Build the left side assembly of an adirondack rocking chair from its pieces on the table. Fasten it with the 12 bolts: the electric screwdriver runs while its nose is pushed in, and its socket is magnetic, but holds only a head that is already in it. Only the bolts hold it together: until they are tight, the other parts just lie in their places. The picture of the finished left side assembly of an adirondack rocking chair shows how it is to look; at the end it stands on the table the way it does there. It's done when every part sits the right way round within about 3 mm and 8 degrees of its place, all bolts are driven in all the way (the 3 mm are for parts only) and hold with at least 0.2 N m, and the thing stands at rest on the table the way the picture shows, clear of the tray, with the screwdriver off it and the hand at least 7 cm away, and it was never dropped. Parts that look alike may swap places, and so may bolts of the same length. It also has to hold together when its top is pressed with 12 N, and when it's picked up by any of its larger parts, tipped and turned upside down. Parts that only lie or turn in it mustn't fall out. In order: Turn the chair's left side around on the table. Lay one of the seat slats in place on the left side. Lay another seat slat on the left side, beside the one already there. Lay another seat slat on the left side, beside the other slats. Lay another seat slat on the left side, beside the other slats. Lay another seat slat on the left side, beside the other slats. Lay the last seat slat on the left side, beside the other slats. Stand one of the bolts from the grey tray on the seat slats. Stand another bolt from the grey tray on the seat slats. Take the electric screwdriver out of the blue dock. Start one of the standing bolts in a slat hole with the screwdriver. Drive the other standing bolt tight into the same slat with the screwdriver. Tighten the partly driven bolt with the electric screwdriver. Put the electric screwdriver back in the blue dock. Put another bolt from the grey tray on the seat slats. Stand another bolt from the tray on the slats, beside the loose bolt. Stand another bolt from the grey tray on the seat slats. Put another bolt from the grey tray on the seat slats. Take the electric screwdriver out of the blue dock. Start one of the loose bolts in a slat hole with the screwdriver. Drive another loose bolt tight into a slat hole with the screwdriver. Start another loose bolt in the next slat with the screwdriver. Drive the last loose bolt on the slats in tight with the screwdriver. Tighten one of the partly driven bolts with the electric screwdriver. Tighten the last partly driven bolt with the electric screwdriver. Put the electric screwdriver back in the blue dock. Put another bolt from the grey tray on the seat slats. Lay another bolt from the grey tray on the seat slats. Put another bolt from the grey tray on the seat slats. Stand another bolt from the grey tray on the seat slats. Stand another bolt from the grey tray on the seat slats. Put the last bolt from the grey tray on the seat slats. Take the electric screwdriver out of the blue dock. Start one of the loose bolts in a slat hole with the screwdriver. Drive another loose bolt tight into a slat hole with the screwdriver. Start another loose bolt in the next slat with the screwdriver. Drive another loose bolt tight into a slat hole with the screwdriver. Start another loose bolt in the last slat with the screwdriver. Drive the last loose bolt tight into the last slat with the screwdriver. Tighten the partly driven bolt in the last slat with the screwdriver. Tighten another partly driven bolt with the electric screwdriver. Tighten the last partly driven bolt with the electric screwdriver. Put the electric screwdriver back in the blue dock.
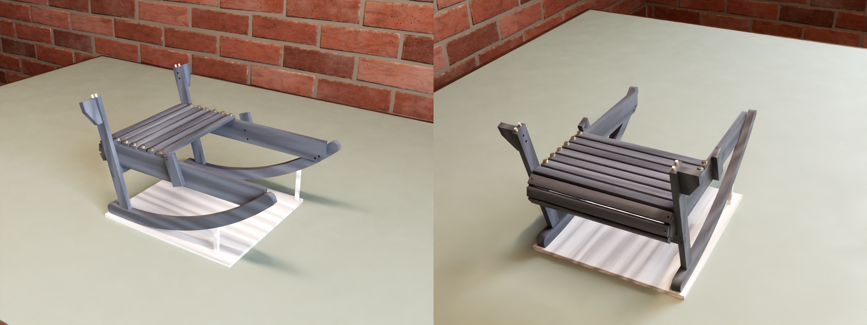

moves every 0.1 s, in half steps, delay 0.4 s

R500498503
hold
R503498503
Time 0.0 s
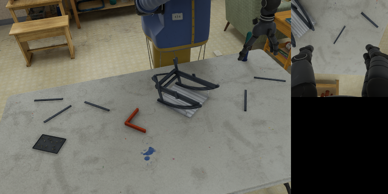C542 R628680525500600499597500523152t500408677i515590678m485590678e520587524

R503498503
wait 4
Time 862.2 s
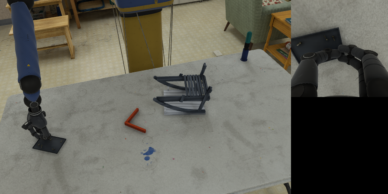C542 R342754465482598497416486552000t500493657i515505659m485505659e343601552

hold
hold
hold
hold
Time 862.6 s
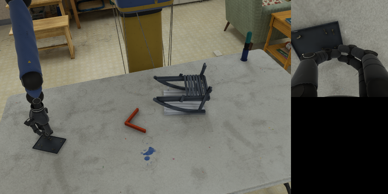C542 R344752469481598497416485552000t500493657i515505659m485505659e340599554

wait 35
Rt500500499i500500499m500500499
R501494501t500491501i500509501m500509501
R498494496t500485501i500518501m500515501
R495492490t500482502i500517501m500517501
R493492487t500488500i500512500m500513500
R493492487t500494500i500506500
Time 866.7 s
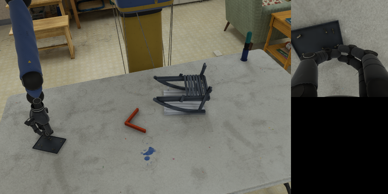C542 R344752469482598498416485552000t500493657i515505659m485505659e340599554

R493492487m500503500
R494494489
R498496493
hold
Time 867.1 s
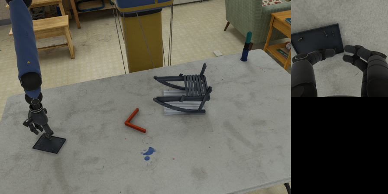C542 R343752467482598498416485552025t500475659i515523660m485522660e341599553

hold
hold
R500496503
hold
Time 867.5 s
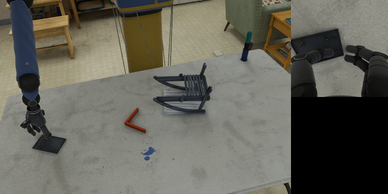C542 R341751464482598498416485552030t500473659i515525660m485525660e343600552

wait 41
R503498503t500508500i500494500m500495501
R503502503501498499500t500513500i500488500m500489501
R504508504501496496500t500504500i500495500m500496500
R509516505503494491500t500501499i500499499m500499499
R509520505503494491500t500502498i500498498m500498498
R507516504503494494500t500506497i500496498m500496498
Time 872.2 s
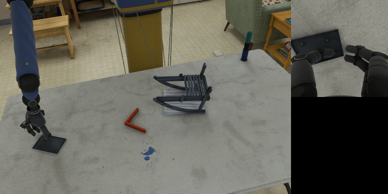C542 R341751464482598498416485552027t500475659i515524660m485524660e343600552

R504512504501496496500
R503508503t500504499i500497499m500497499
R500504503m500497500
R500502503t500502500i500498500m500497500
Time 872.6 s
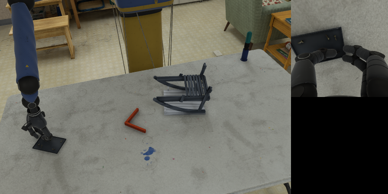C542 R342755464486599499414488549016t500481658i515518660m485519660e344603552

R500502503t500502500i500497500
R503500503t500503500m500498500
Ri500498500m500498500
R501498501t500501500
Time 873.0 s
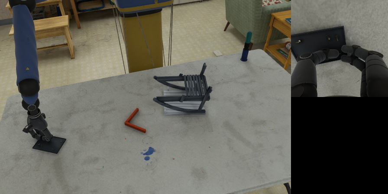C542 R343758464488599500412490547005t500487656i515514658m485514658e345605551

Rt500499501i500499501
Rt500498501i500500501m500500501
Rt500497502m500501501
Rt500497502i500502501
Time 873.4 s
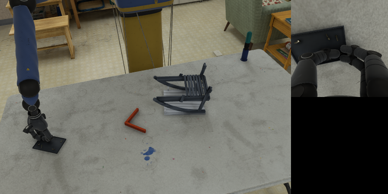C542 R343759464488599499412490547000t500490656i515511658m485512658e345605551

Rt500497502
Rm500502501
R503500503i500502501
hold
Rt500499502i500501501
Rt500501501i500499501m500499501
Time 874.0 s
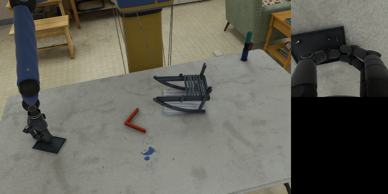C542 R343759464488599499412490547000t500489656i515511658m485511659e345605551

Rt500502500i500498500m500497500
Rt500504499i500496499m500496499
hold
R500500503t500503499m500497499
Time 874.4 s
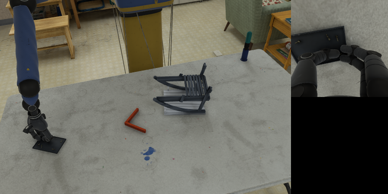C542 R343759464488599499412490547000t500489656i515512659m485512659e345605551

Ri500498500
Rt500502500m500498500
hold
Rm500498500
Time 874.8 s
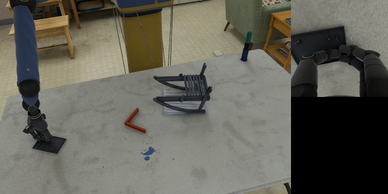C542 R343759464488599500412490547000t500493656i515508658m485508658e345605551

Rt500502499i500498499
Rm500498500
hold
Rt500503499
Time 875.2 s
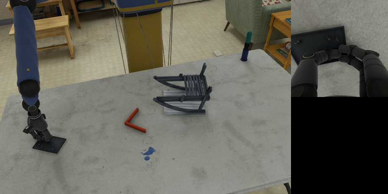C542 R343759464488599499412490547000t500493656i515507658m485508658e345605551

hold
hold
Rm500497500
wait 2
R502496504t500501500i500498500
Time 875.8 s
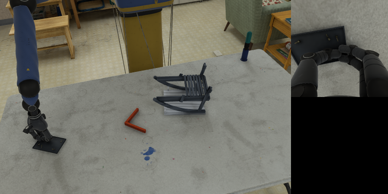C542 R343759464488599499412490547000t500493656i515507658m485508658e345605551

R502492504t500499501i500500501m500501501
R500488503t500500501m500501501
R501484501i500499500m500500501
R501484501
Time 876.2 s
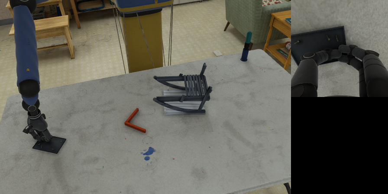C542 R343759464488599499412490547000t500494656i515507658m485506658e345605551

R500484503t500502499i500498499m500499500
Ri500497499m500498499
Rt500503499m500498499
Rm500498499
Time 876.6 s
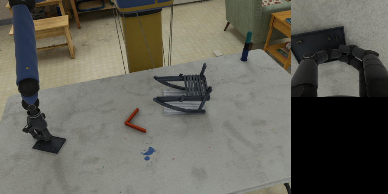C542 R343757464488599499412490547000t500493657i515507659m485507659e344604552

Rt500503499
Rt500502499
Rt500501499m500499500
hold
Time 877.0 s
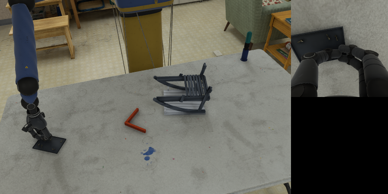C542 R343756464488599499412490547000t500494657i515507659m485506659e344603552

hold
Rt500502499
hold
hold
R503494503
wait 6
R500494503
R501492501
R503488503
R505484510
R507482515
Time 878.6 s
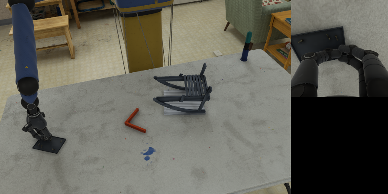C542 R343756464488599499412490547000t500494657i515507659m485506659e344603552

R510482521
R513486524
R510490521
R506492514
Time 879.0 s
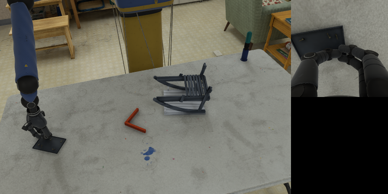C542 R343754465488599499412490547000t500494657i515507659m485506659e343602552

hold
hold
R503496503
hold
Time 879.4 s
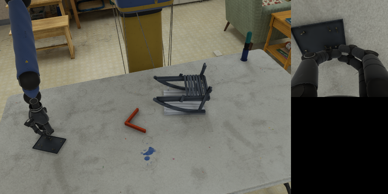C542 R346752469488599499412490547000t500494657i515507659m485506659e339600555

hold
R500496503
hold
hold
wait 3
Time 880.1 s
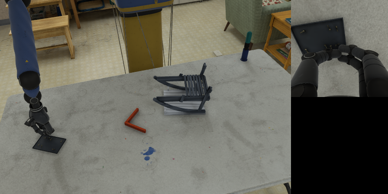C542 R346752469488599499412490547000t500494657i515507659m485506659e339599555

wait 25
Rt500500499i500499499m500500499
R501494501t500493501i500506500m500507501
R499492499t500485502i500515501m500511501
R496492493t500482503i500513500m500517501
R494494489t500485502i500513501m500515501
R493494485i500508500
R491494486t500496499
R494496489t500499499
R494496492t500500499
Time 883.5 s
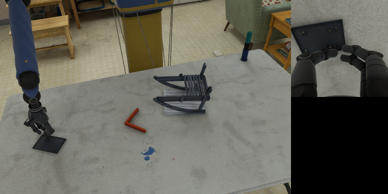C542 R345751468488599499412490547013t500481659i515518660m485516660e339599555

hold
hold
hold
hold
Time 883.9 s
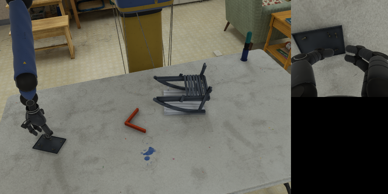C542 R343751465488599500412490547030t500473659i515525660m485526661e341600553

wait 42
R503498503500502500500t500507500i500494500m500493499
R504504501503504497500t500512500i500488500m500487499
R506510503506508497500t500508500i500492500m500492500
R507516501507514496500t500500499i500500499m500500499e538546481
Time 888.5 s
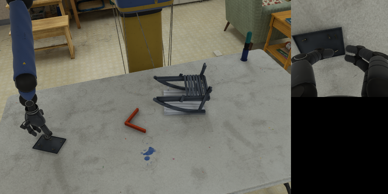C542 R343751464488599499412490547030t500473659i515526660m485526661e342600553

R508518500508514494500t500501498i500499499m500499499
R506518503507510496500t500504497i500497498m500496498e540548480
R504514501504506498500t500505498
R500508506t500504499i500496499m500496499
